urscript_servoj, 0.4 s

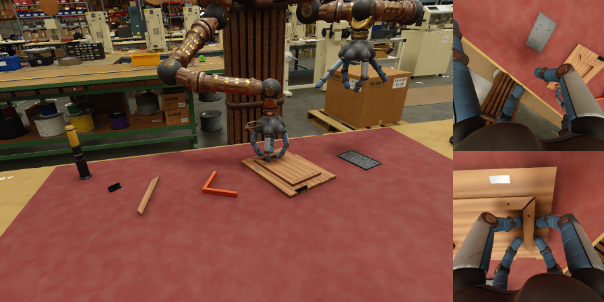R joints 44 66 -107 110 62 -83 -82, 568 -114 34, 0 1 -100, -90 44 1, 52, tips 0 -36 179, 35 0 179, 0 36 179, -36 0 179. L joints 57 86 -87 124 88 -94 -113, 565 233 295, 0 0 -100, 100 0 0, 40, tips 0 30 179, 146 0 158, 0 -30 179, -146 0 157. Torso joints 361. Base. Camera 1594 -454 589, -89 13 -44, 17 98 -5
servoj([0.7643, 1.1554, -1.8691, 1.9186, 1.0773, -1.4445, -1.4351]) # right
rq_move(188) # right
set_thumb([0.000, -0.036, 0.179]) # right
set_index([0.035, 0.000, 0.179]) # right
set_middle([0.000, 0.036, 0.179]) # right
set_ring([-0.036, 0.000, 0.179]) # right
servoj([0.9965, 1.5060, -1.5248, 2.1599, 1.5401, -1.6440, -1.9777]) # left
rq_move(203) # left
set_thumb([0.000, 0.030, 0.179]) # left
set_index([0.146, 0.000, 0.158]) # left
set_middle([0.000, -0.030, 0.179]) # left
set_ring([-0.146, 0.000, 0.157]) # left
set_torso([0.361])
set_base([0.000, 0.000, 0.0000])

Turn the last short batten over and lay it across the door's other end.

servoj([0.7616, 1.1571, -1.8710, 1.9178, 1.0700, -1.4512, -1.4227]) # right
rq_move(187) # right
set_thumb([0.000, -0.035, 0.179]) # right
rq_move(202) # left
set_thumb([0.000, 0.029, 0.179]) # left
set_ring([-0.147, 0.000, 0.157]) # left
set_base([0.000, 0.000, 0.0004])
